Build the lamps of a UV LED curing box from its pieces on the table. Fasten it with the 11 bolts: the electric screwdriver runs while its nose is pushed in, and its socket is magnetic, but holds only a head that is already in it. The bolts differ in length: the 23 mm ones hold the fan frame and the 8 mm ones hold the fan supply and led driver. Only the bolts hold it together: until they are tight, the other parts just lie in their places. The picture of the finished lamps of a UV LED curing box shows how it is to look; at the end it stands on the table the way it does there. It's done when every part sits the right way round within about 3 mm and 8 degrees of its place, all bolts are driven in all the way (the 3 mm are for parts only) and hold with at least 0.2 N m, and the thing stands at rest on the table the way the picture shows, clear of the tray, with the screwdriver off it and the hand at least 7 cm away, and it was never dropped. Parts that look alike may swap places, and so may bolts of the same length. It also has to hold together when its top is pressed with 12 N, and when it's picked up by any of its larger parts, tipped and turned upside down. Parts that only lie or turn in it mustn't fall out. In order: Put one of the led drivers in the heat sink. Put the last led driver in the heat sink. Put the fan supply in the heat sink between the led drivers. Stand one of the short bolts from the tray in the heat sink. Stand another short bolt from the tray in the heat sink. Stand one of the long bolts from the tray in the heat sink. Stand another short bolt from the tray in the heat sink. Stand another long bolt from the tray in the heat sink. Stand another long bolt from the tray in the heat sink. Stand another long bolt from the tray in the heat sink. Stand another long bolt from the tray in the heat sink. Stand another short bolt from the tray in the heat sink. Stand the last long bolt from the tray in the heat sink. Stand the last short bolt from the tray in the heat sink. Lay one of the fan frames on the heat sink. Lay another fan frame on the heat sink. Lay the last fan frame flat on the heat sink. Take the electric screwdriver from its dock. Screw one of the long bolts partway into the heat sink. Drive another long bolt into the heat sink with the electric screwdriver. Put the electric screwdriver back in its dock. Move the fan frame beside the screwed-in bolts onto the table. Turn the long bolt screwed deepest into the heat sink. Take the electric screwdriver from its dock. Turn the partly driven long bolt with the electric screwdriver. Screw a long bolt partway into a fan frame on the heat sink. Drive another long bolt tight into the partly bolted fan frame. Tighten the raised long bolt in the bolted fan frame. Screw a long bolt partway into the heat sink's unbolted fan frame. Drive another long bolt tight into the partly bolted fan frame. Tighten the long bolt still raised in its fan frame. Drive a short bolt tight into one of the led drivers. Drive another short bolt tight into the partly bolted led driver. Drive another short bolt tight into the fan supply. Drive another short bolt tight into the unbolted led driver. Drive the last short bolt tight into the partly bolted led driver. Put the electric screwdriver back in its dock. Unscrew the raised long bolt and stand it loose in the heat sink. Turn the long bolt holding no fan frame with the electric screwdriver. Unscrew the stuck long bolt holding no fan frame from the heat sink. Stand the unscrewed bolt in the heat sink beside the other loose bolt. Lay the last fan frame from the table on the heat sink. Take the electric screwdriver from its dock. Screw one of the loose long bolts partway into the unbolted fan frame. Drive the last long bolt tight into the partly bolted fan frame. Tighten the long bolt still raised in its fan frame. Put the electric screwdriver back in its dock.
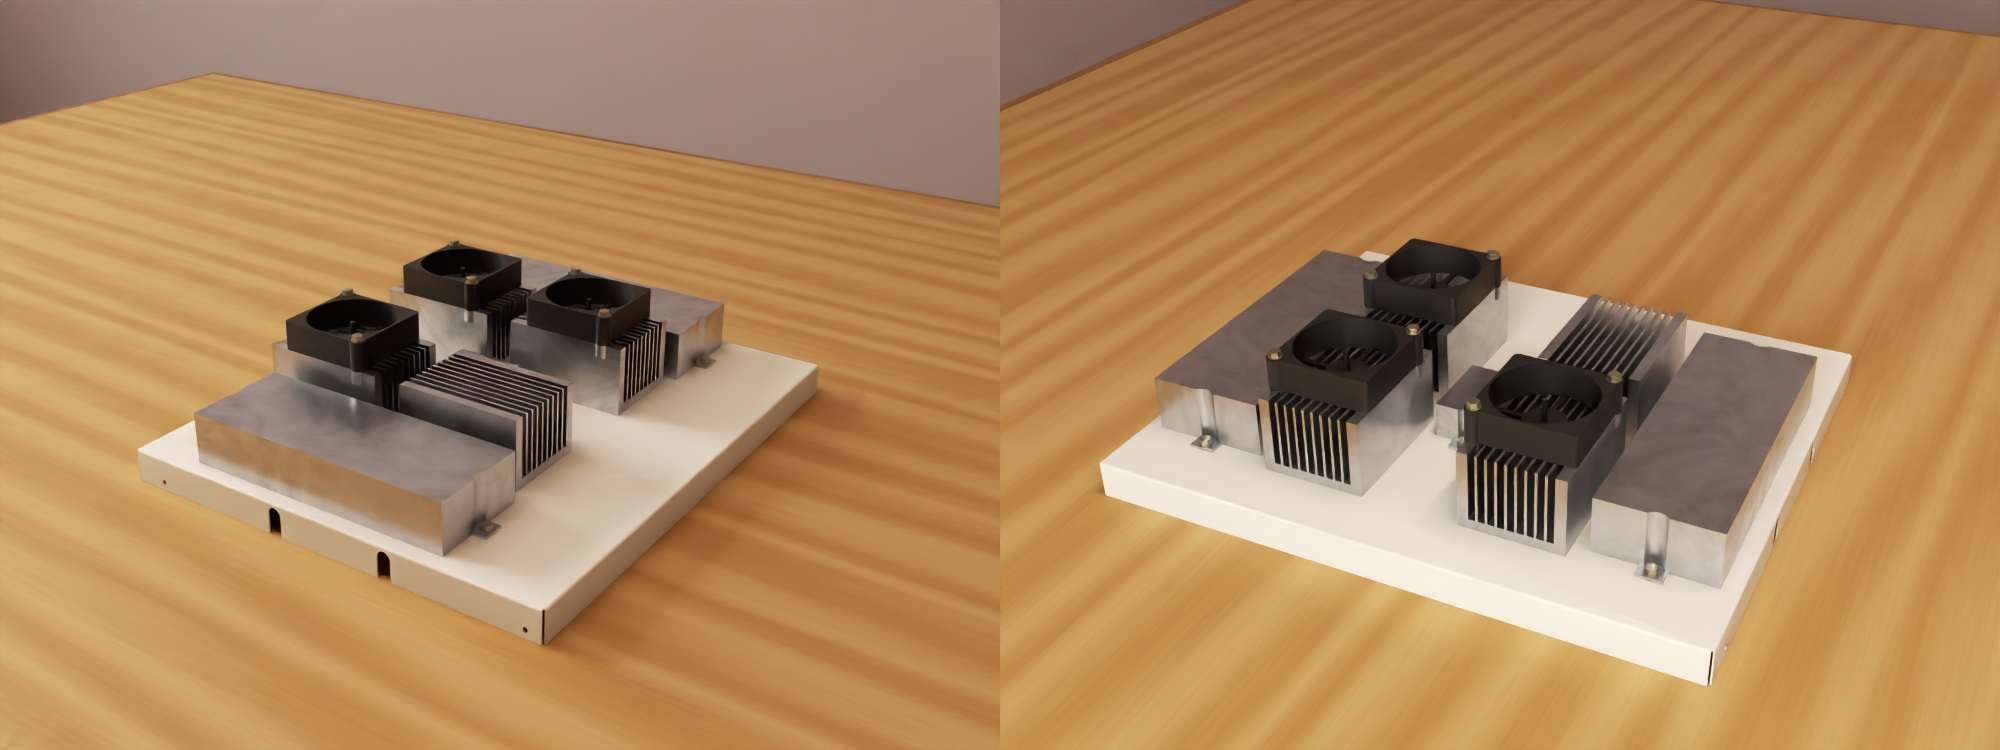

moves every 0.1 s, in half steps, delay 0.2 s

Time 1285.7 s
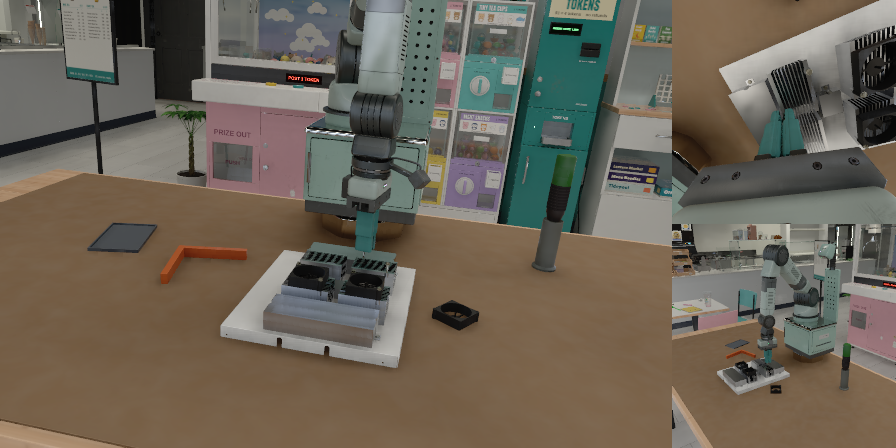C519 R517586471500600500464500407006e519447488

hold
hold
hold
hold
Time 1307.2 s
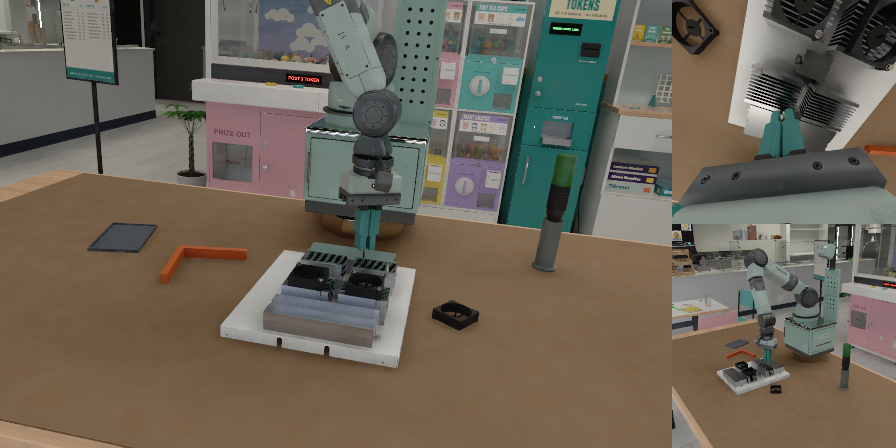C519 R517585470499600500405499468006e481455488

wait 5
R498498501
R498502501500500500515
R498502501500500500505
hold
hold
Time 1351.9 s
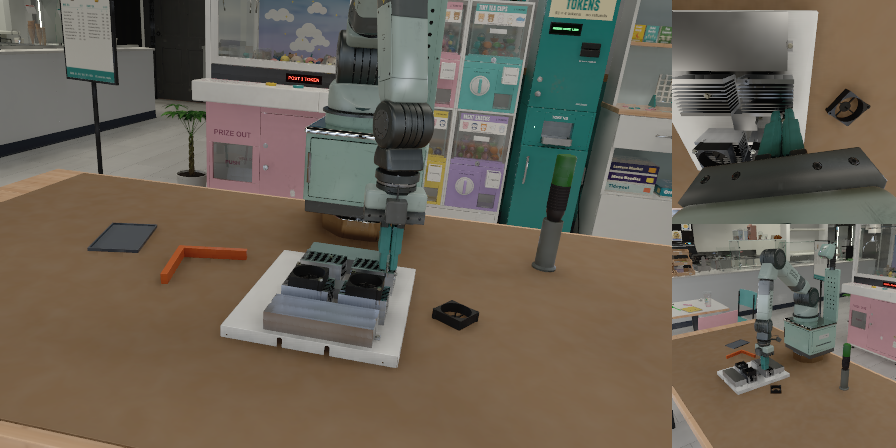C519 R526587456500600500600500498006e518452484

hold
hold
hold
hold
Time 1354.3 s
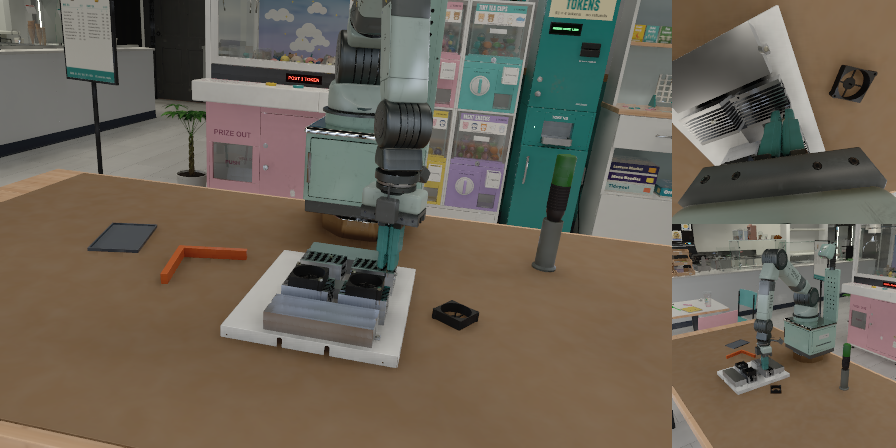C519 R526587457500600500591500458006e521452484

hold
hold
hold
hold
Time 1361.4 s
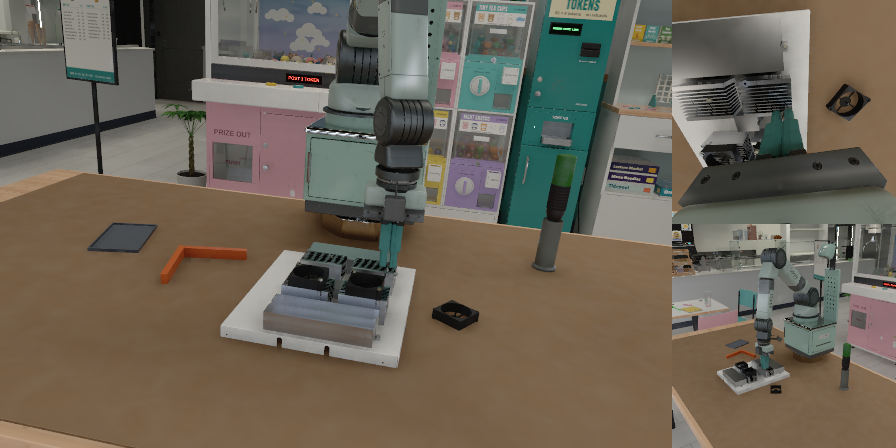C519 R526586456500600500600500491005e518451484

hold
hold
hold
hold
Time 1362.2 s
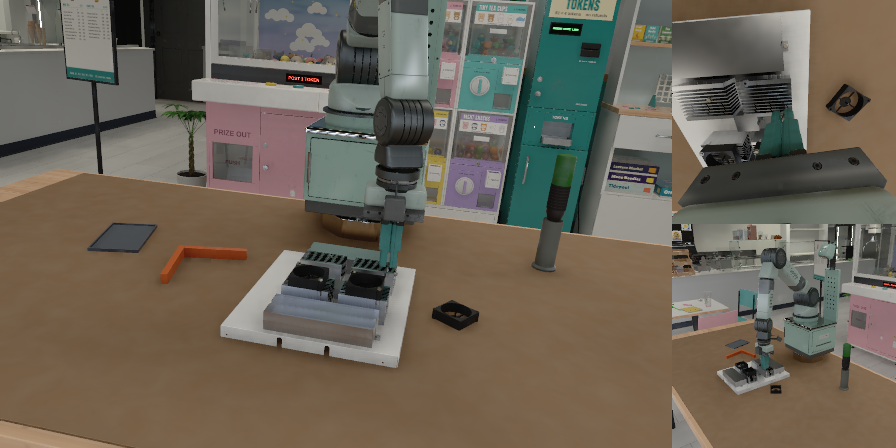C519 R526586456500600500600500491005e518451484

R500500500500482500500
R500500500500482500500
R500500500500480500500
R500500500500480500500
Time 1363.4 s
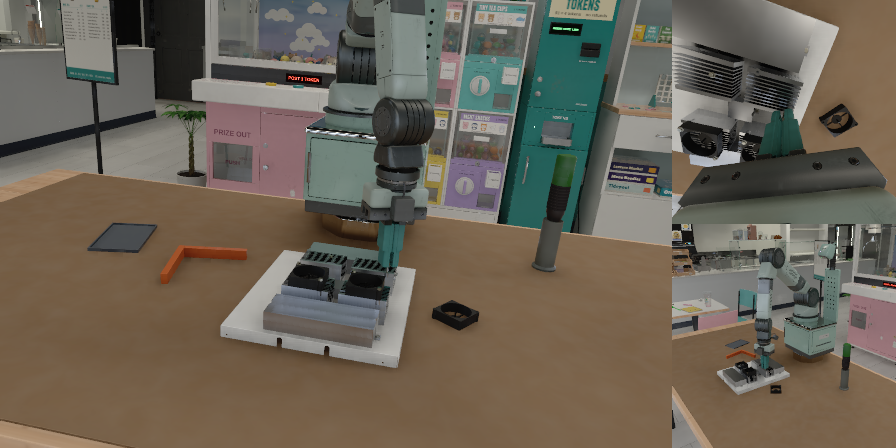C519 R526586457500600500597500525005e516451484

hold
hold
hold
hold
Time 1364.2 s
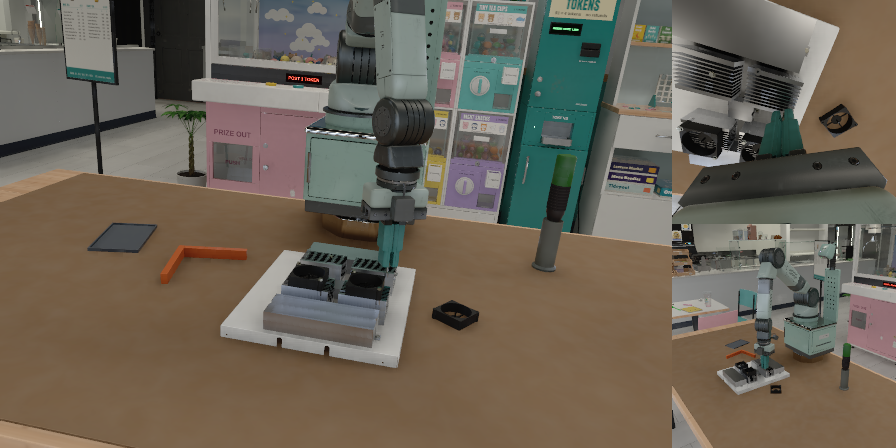C519 R526586457500600499597500525005e516451484

R500500500501482502500
R500502500501480502500
R500502500500480500500
R500502500502482499500
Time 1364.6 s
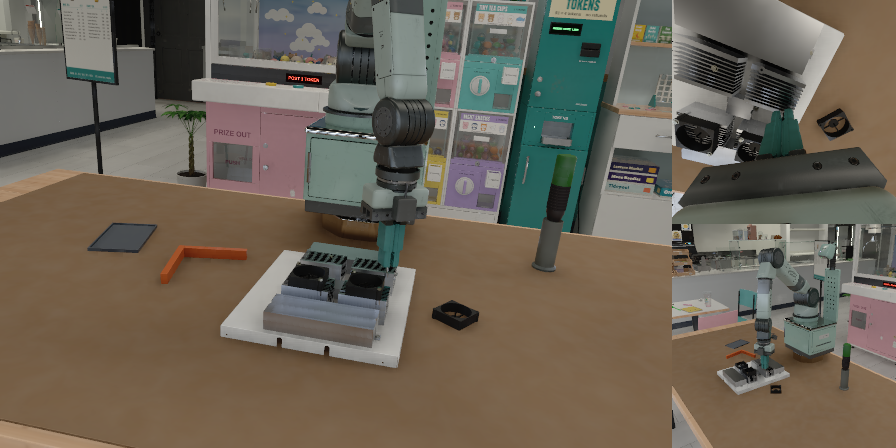C519 R526586457500600500593500536005e515452484

R500502500500482500500
R500500500500480500500
R500500500500480500500
R500500500500482500500
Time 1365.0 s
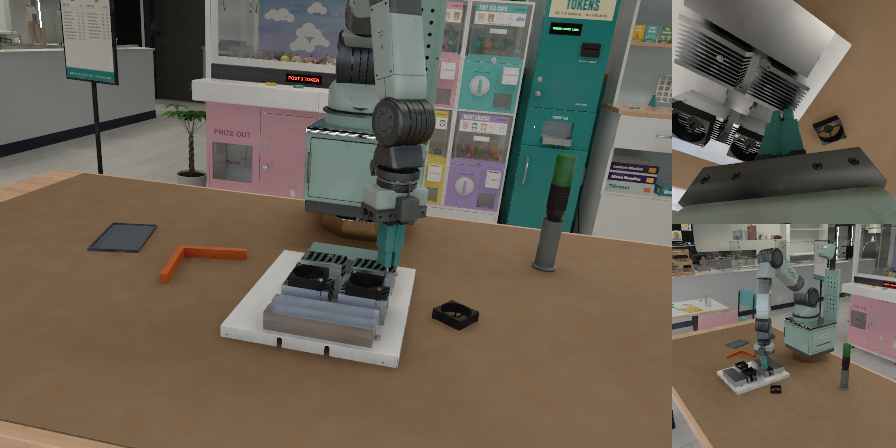C519 R526586457500600500587500549005e513452484

R500500500500486500500
hold
hold
hold
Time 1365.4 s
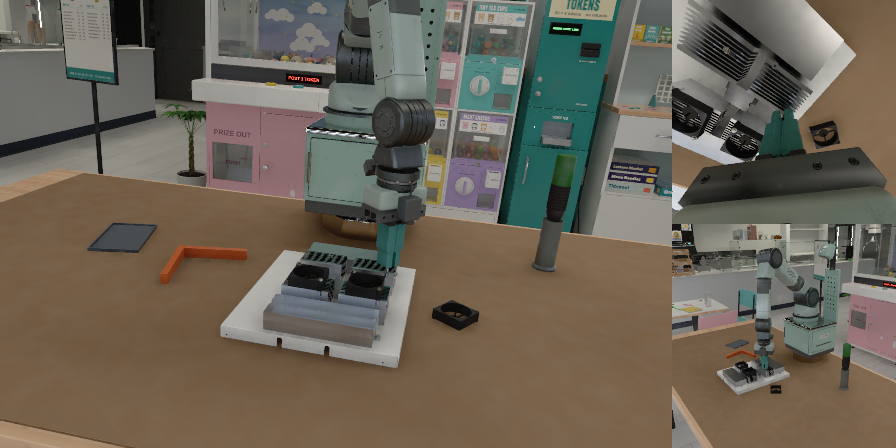C519 R526586457500600500582500557005e512452484

hold
hold
hold
hold
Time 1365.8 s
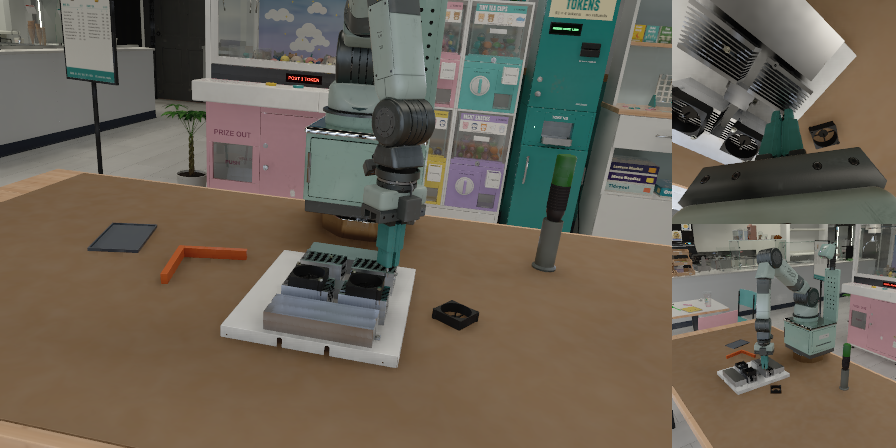C519 R526586457500600500582500557005e512452484

hold
hold
hold
hold
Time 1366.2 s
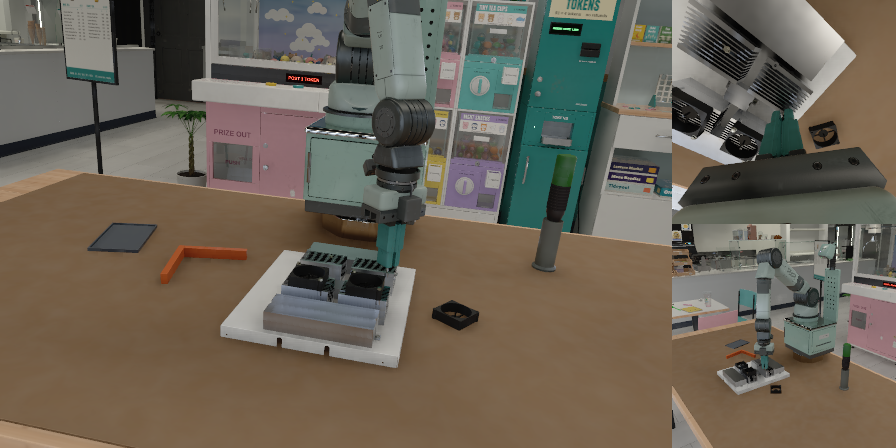C519 R526586457500600500582500557005e512452484

hold
hold
hold
hold
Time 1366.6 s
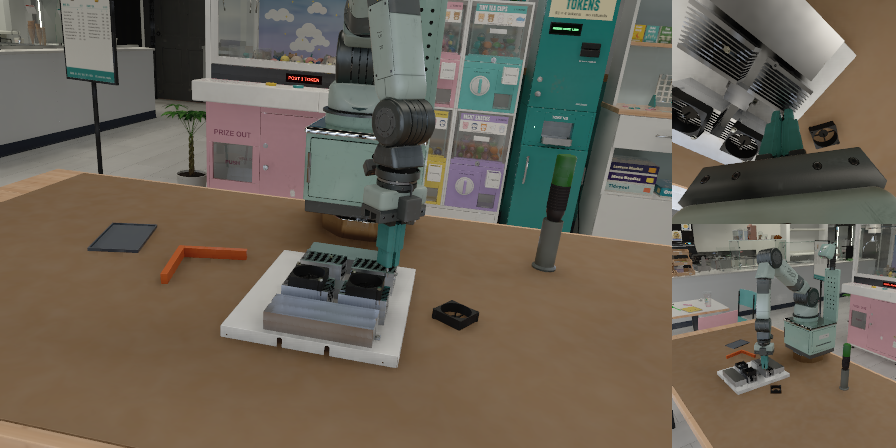C519 R526586457500600500582500557005e512452484

hold
hold
hold
hold
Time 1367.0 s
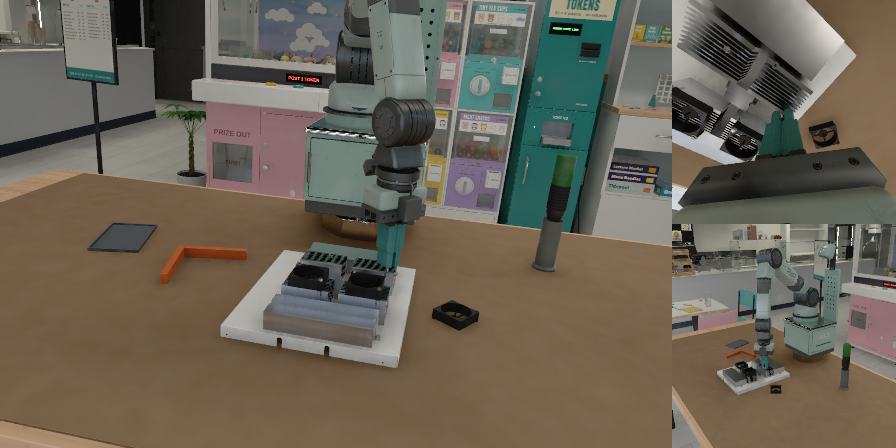C519 R526586457500600500582500557005e512452484

hold
hold
hold
hold
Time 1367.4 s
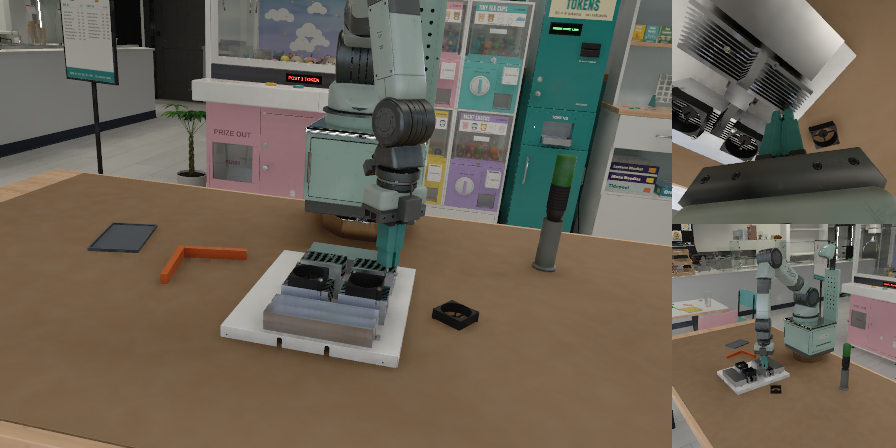C519 R526586457500600500582500557005e512452484

hold
hold
hold
hold
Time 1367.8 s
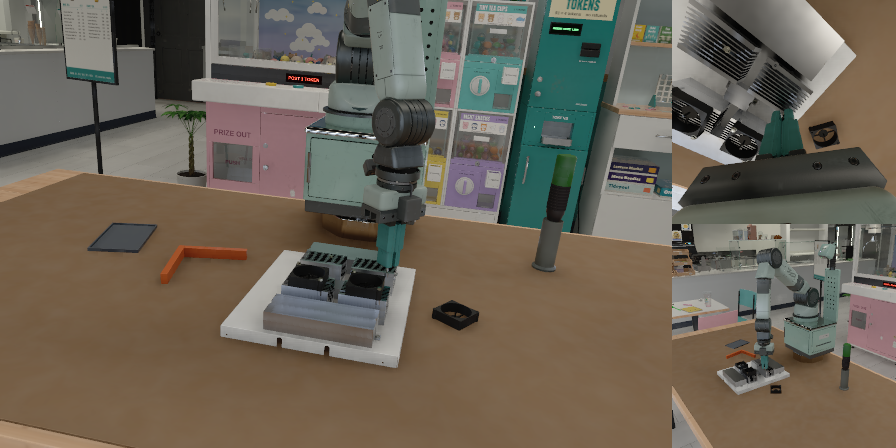C519 R526586457500600500582500557005e512452484

hold
hold
hold
hold
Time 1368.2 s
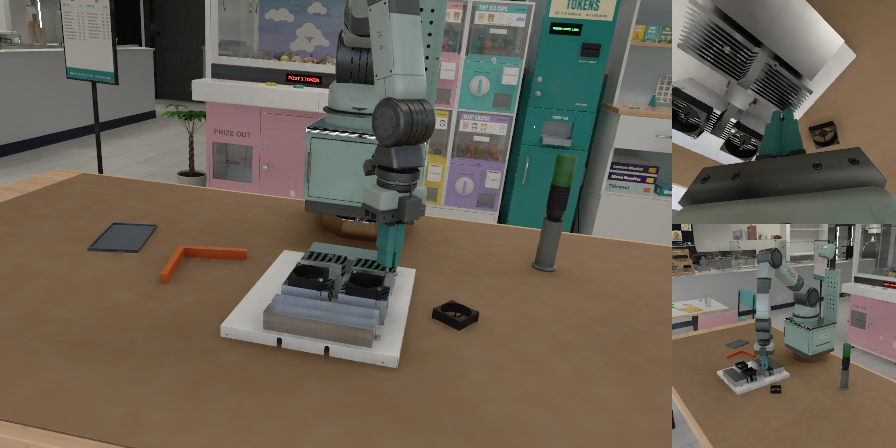C519 R526586457500600500582500557005e512452484

hold
hold
hold
R500500500500500500515
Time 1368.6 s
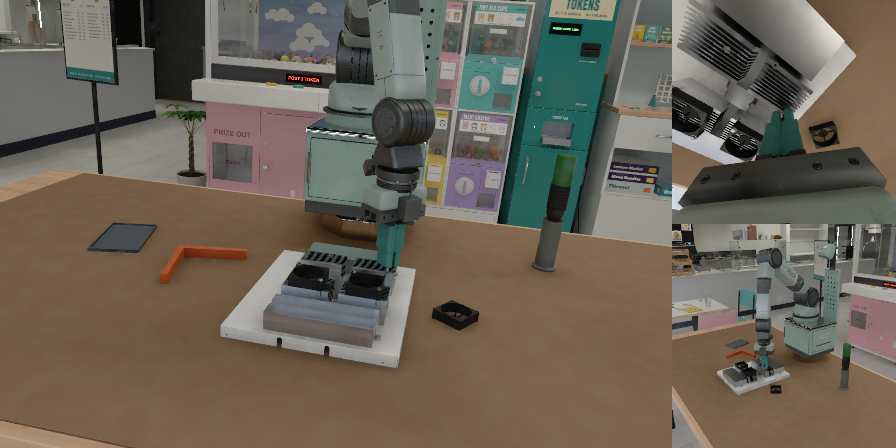C519 R526586457500600500582500557005e512452484

R500500500500500500509
hold
hold
R500498500
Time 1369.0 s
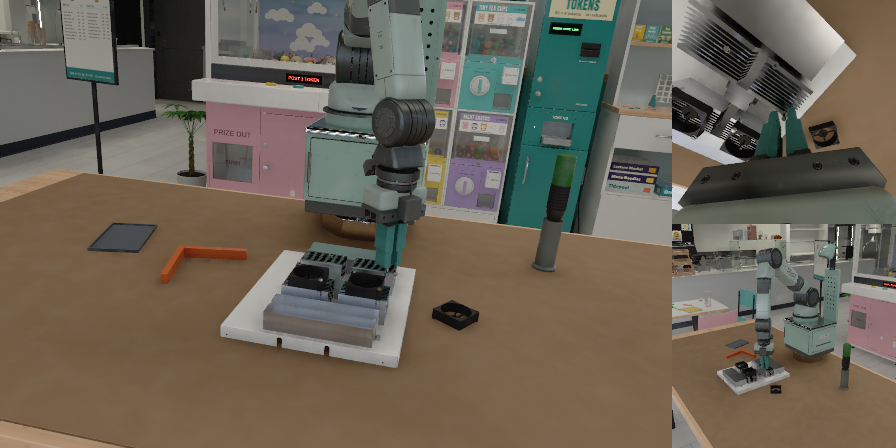C519 R526586457500600500582500557014e512452484

R500492500
R500486500
R500482500
R500478500
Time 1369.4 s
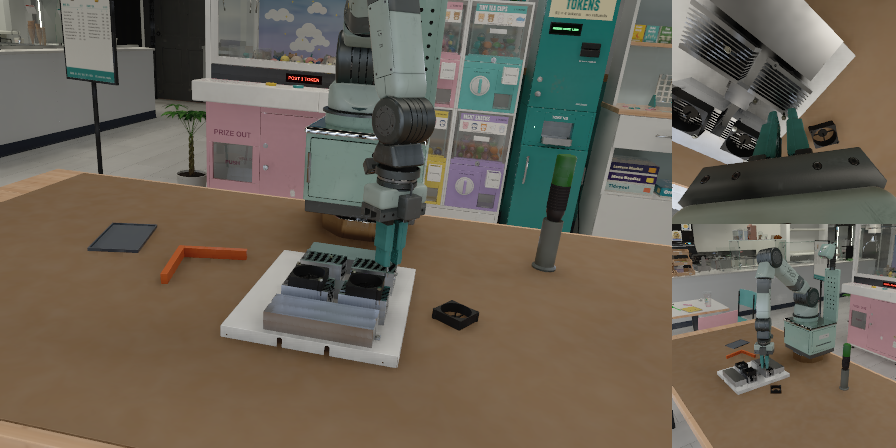C519 R526585457500600500582500557014e512451484

R501468502
R510458500500498500500
R539448500500492500500e498470528
R567442503500484500540
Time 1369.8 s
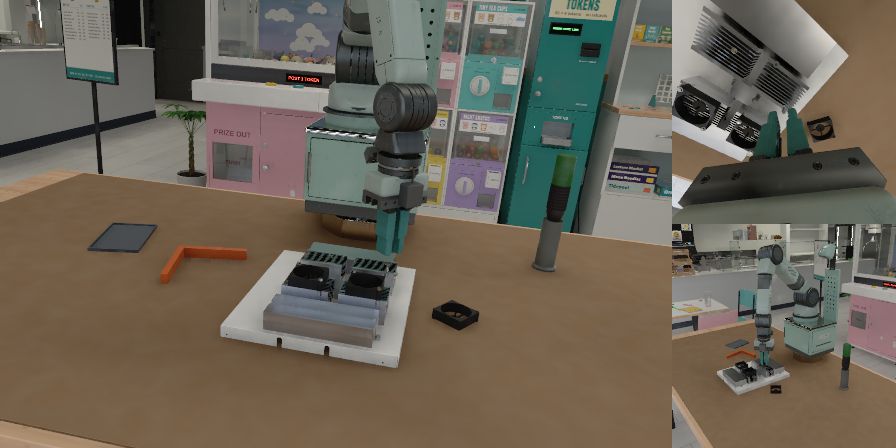C519 R527579457500600500582500557014e510446488

R587442506500480500540
R597446514500478500540
R601450521500478500540
R603452527500478500500
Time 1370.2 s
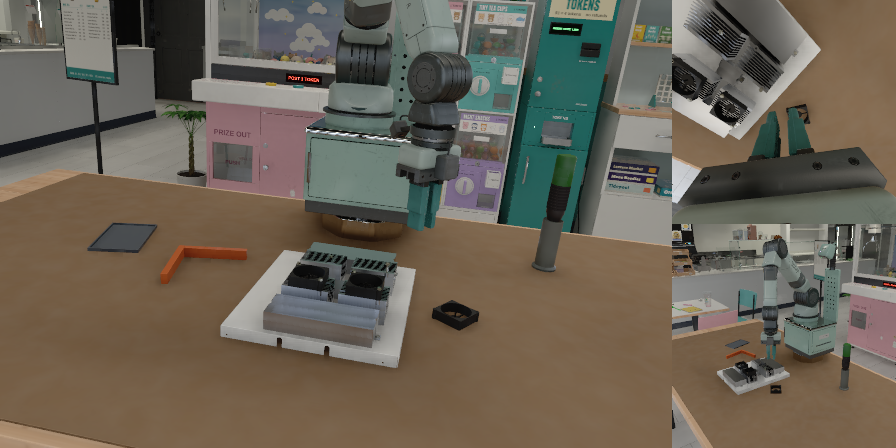C519 R543567458500600500574500567031e515441495

R602454532502478499500
R604454538502476499500
R600454543500476500500
R594456549500476500500
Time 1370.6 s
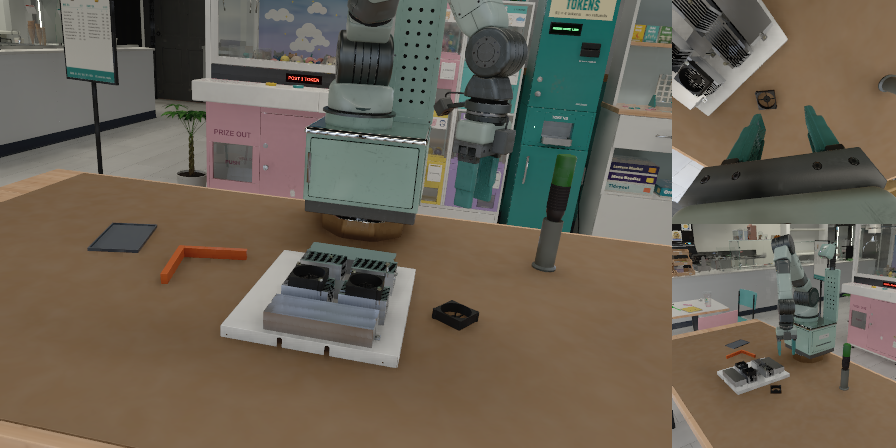C519 R564557465500600500562500578056e524437500

R594458557500476500500
R593462562502478499500
R592462568502478499500
R585464571500478500500
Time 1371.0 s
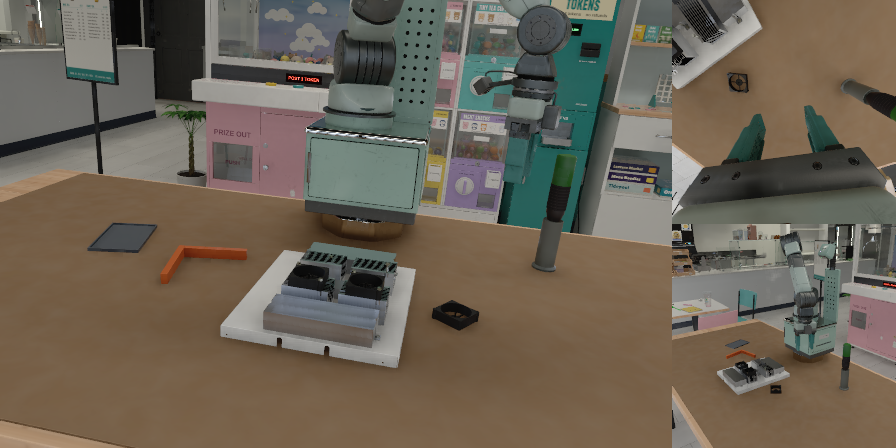C519 R584548476500600500548500588056e531434506

R580468574500476500500
R577470578500476500500
R572474581502478499500
R568478585500478500500
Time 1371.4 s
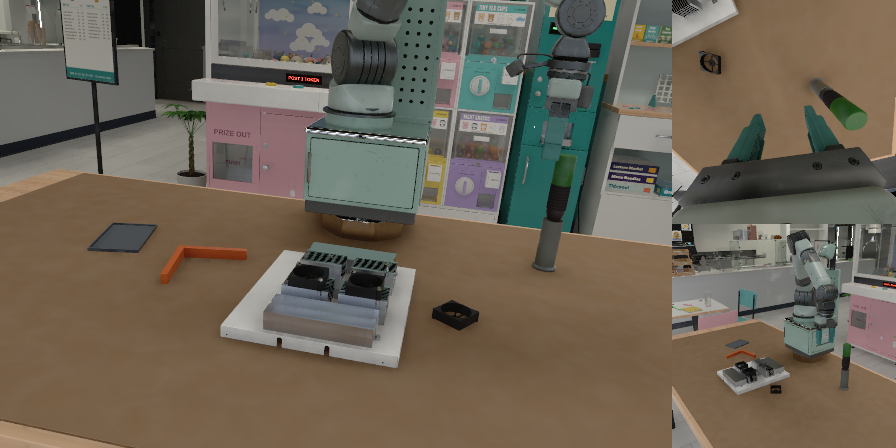C519 R600541491499600500533500594056e539433511

R558488581500480500500
R545500566500484500500
R525518541502490499500
R508528516
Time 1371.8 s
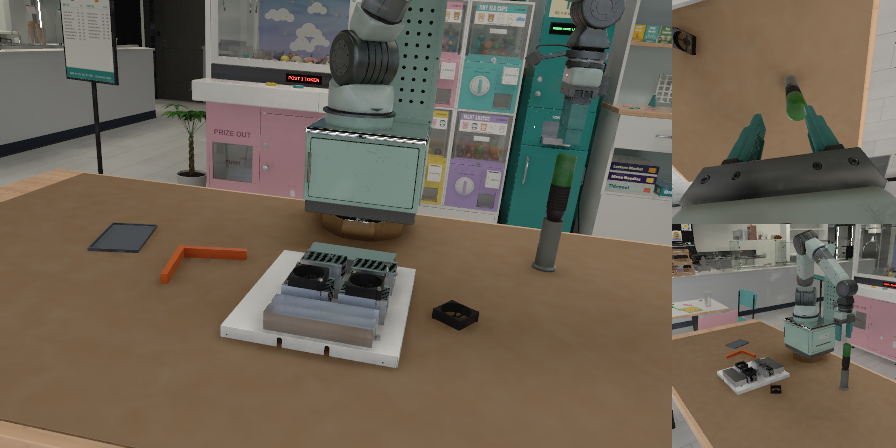C519 R613539507499600500519500598056e546434515

R502522503
hold
hold
hold
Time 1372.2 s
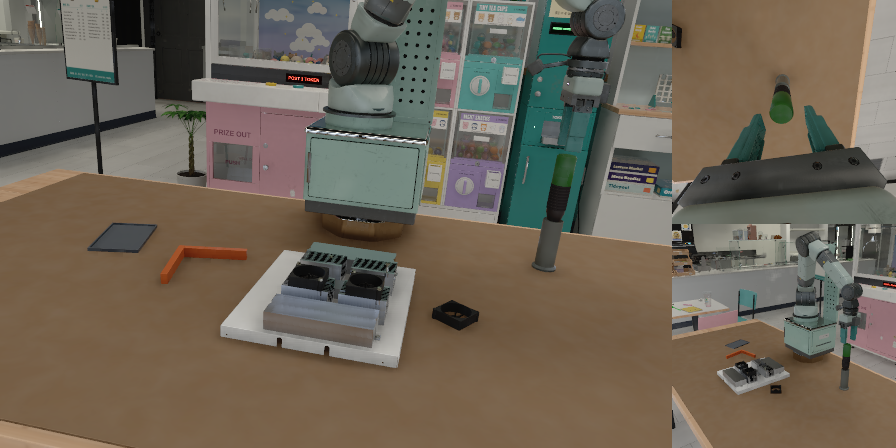C519 R614543509500600500518500598056e549435514

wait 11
R499510498
R498526497500498500500
R498544497
R501560497
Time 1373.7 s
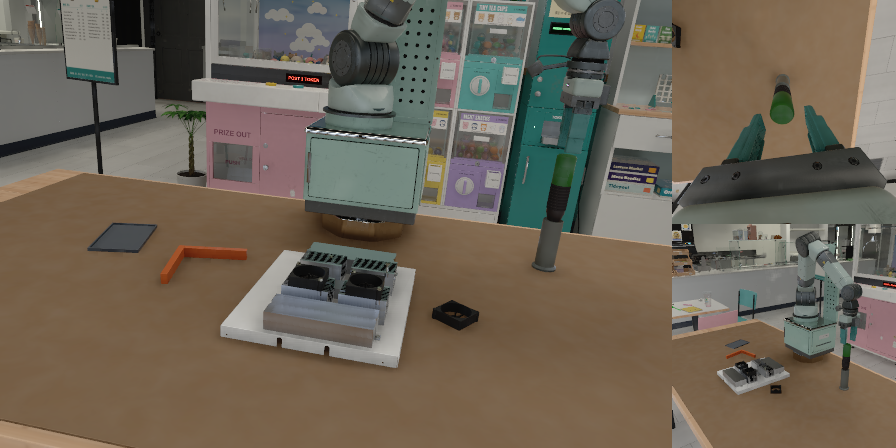C519 R614545509500600501517500598056e549436513

R502566499
R500568500
R500558500
R500544500e521522488
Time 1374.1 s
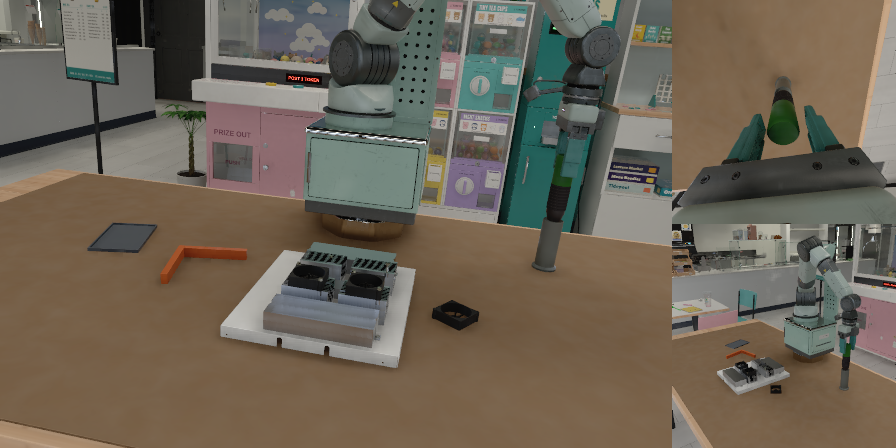C519 R614558509499600501517500599056e556442509

R500528500
hold
hold
R500500500
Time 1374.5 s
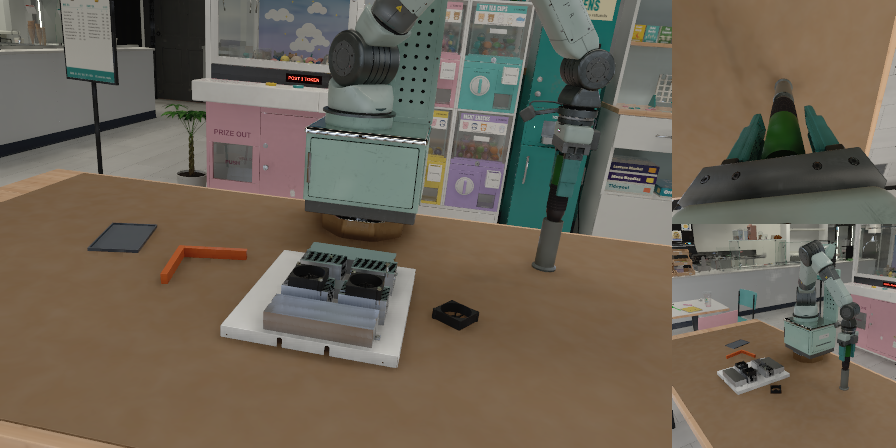C519 R614564509500600500517500599056e559445508

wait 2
R500502500
R498506501
R497510499
R500510500
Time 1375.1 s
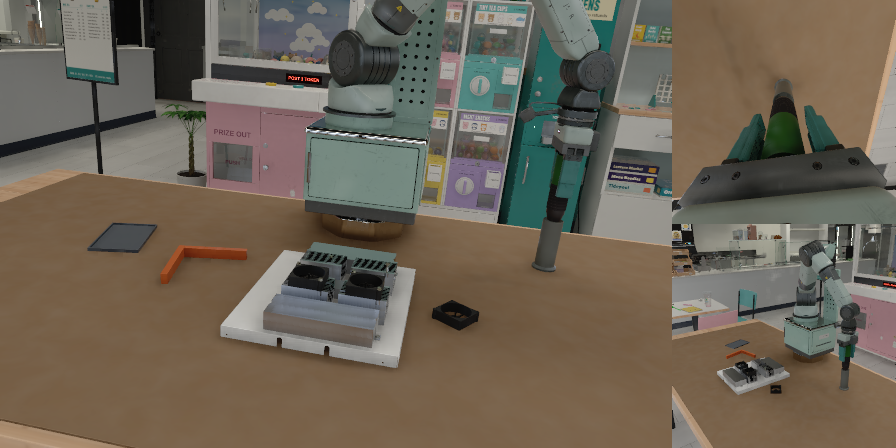C519 R614565509500600500517500599056e559445508

R500508500
R500508500
R499508498
R500510500
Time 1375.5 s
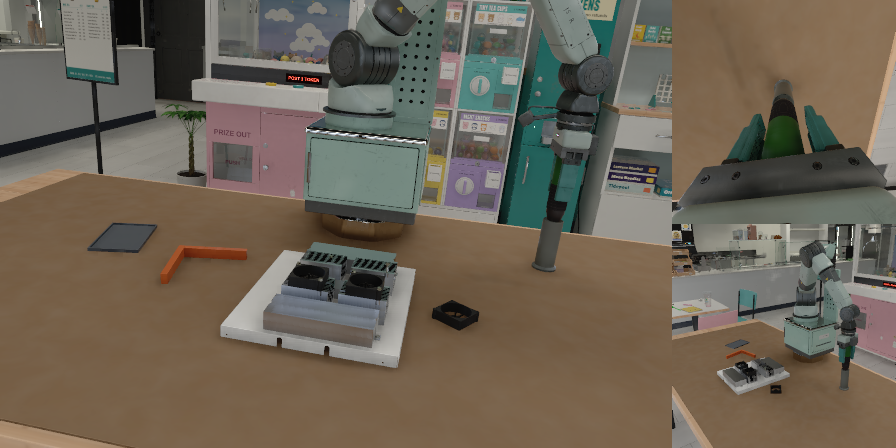C519 R613567509500600501517500599056e560446507

R500500500
hold
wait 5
R500500500500500500460
R500500500499502498460
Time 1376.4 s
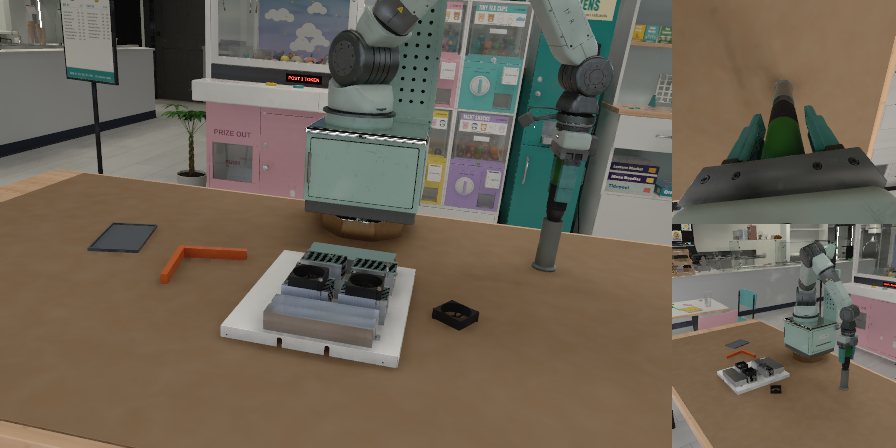C519 R614567509500600500517500599056e560446507

R500500500499502498460
R500500500500500500462
hold
hold
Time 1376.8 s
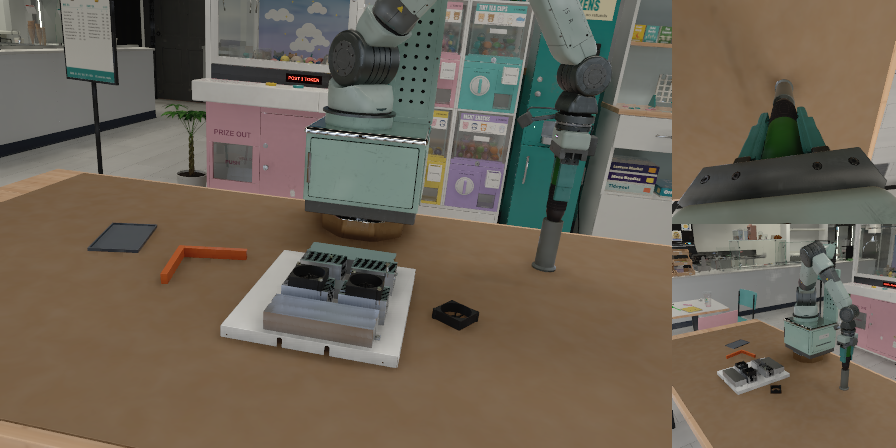C519 R613567509500600500517500598037e560446508

R500500500500500500500
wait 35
R500498500
R500482500
R501456502
R501422502
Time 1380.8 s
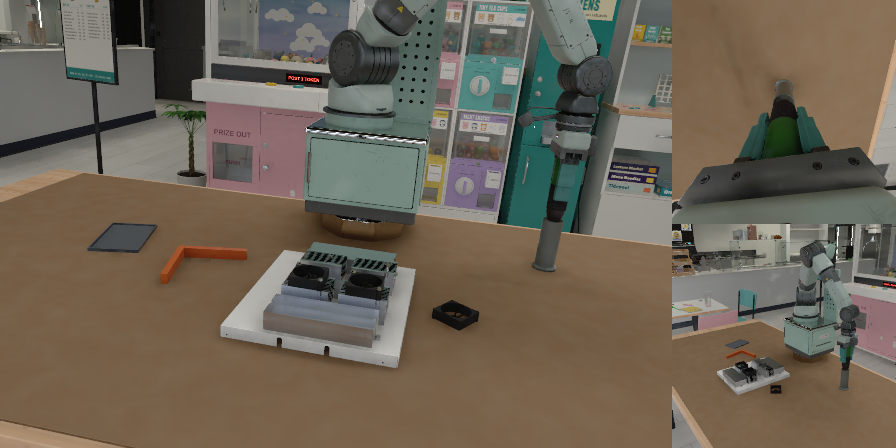C519 R613566509500600500517500598037e560446508

R499402503
R501392502
R501390497500502500500
R488412475500524500500
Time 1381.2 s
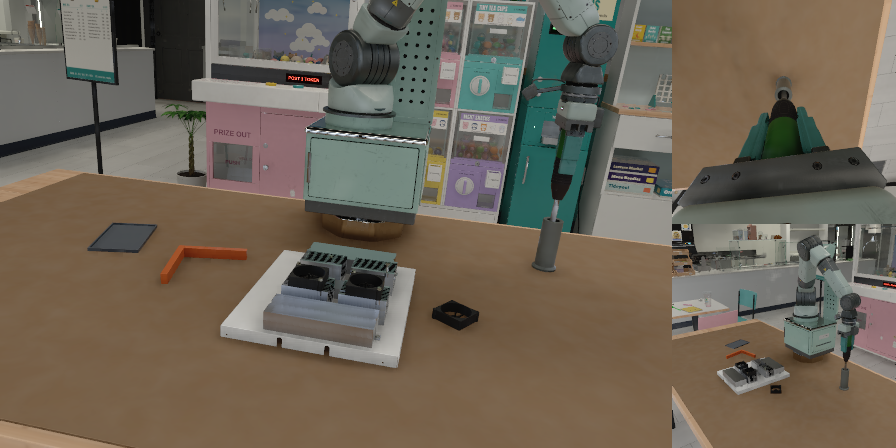C519 R613548509500600500517500598037e551437513

R469442451500552500500
R455466434500570500500
R448480431500578500500
R443490430500582500500
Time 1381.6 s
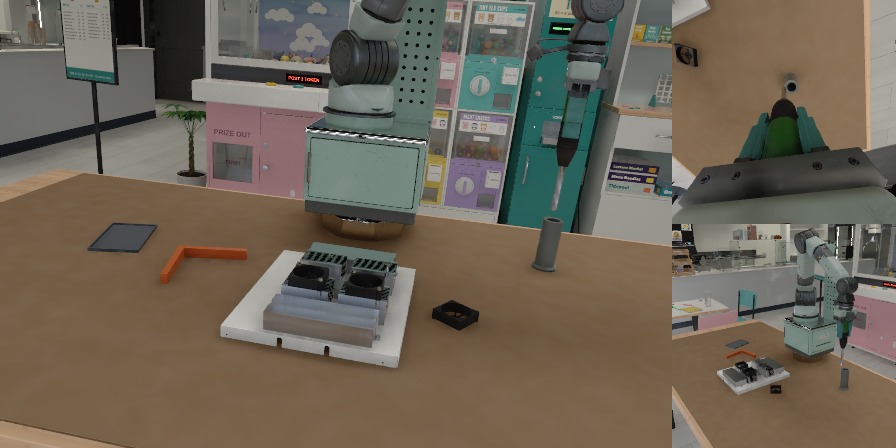C519 R608534501500600500546500589037e542431517

R442496433498580501500
R439498435498582501500
R437498439500580500500
R432498443500580500500
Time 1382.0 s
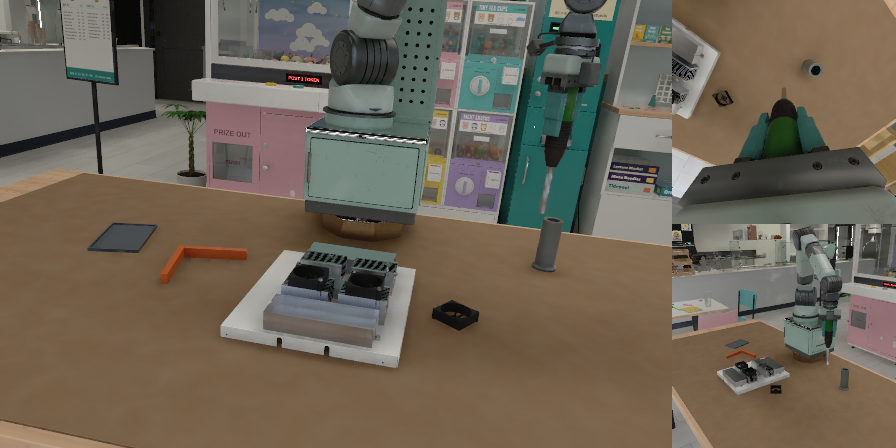C519 R596533487500600500587500549037e537428519

R431498445500580500500
R432498450500580500500
R430500451500582500500
R428500452500582500500
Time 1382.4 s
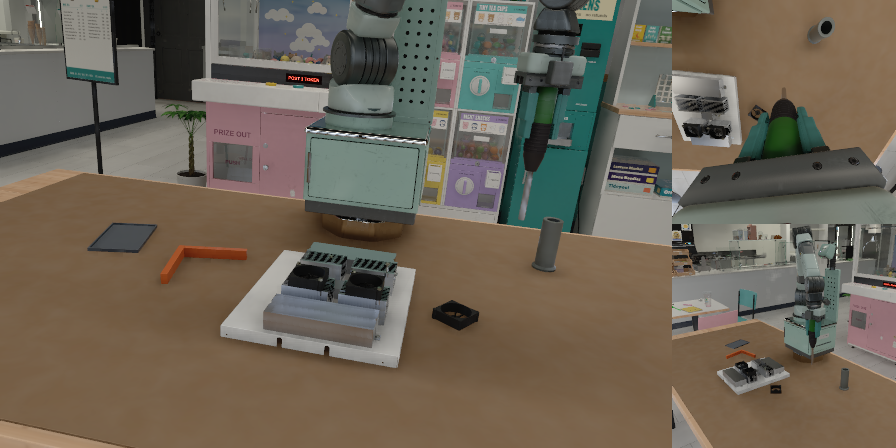C519 R582534476500600500600500493037e533427520

R429502456500580500500
R426502459500580500500
R426504463498580501500
R424506467500580500500
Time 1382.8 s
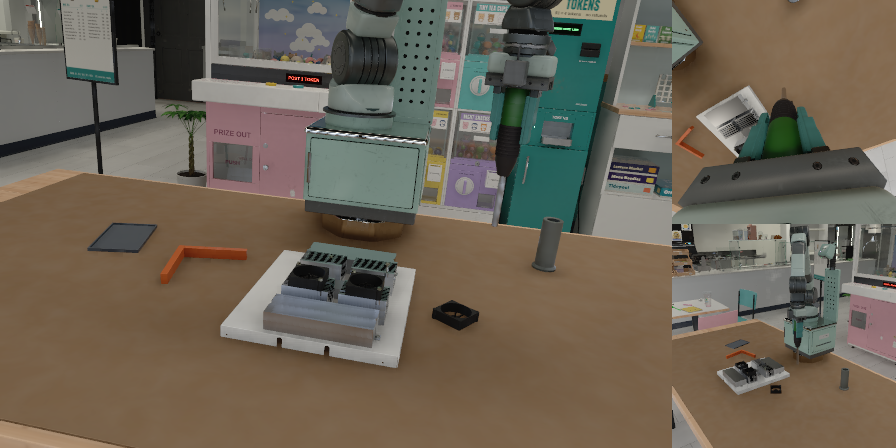C519 R567534466500600500579500439037e530426519

R423508473500580500500
R421508476500578500500
R420508479501578502500
R419510480501580502500
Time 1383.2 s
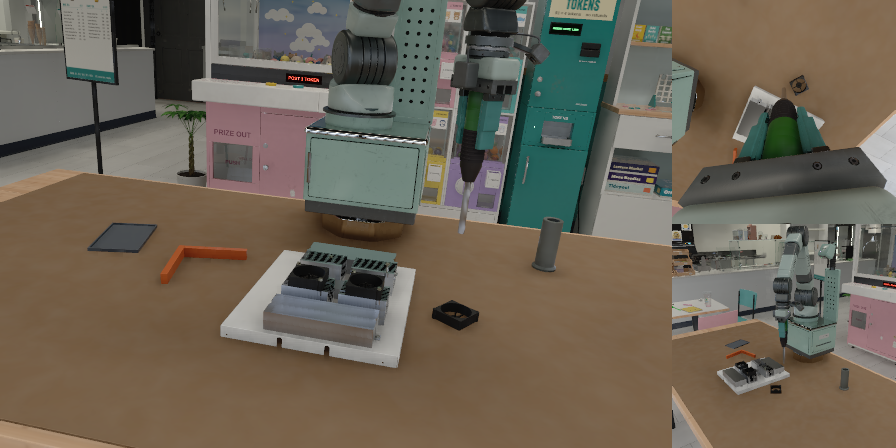C519 R551536460500600500532500405037e527426519

R419514485500582500500
R423518490498578501500
R424524491498576501500
R442526493500558500500
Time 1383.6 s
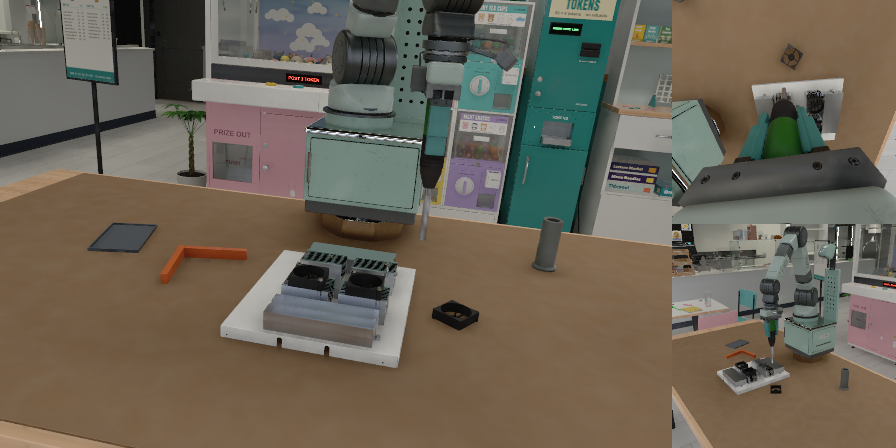C519 R535540457500600500476500403037e524427517

R464526498500534500500
R484518499500516500500
R493510500
R498504501
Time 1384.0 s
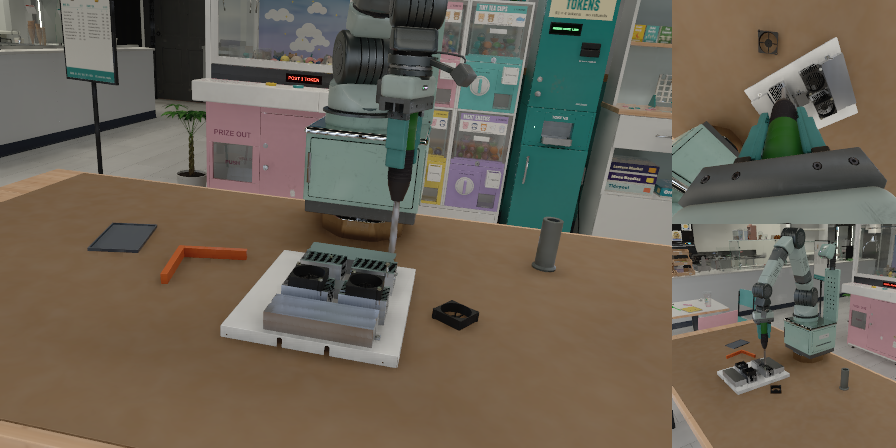C519 R526545456500600500448500415037e524428513

R499504503
R501504502
R501504502
R501502502
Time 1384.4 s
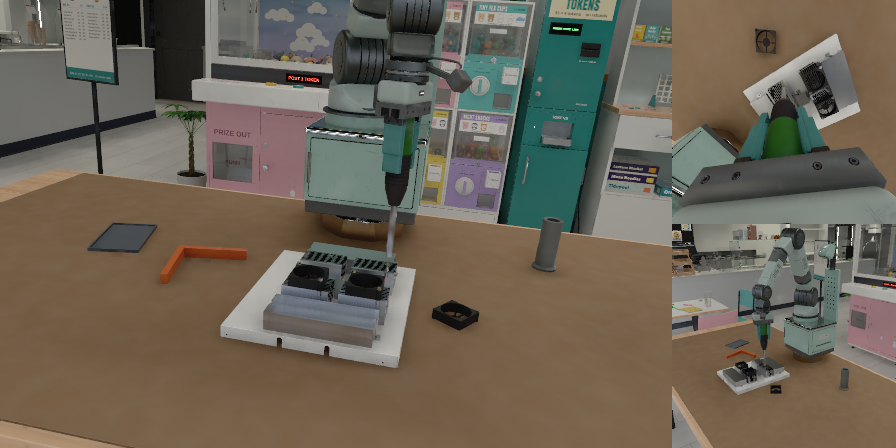C519 R526547456500600500448500415037e524429513

hold
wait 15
R500500500
R498504501
R497508499
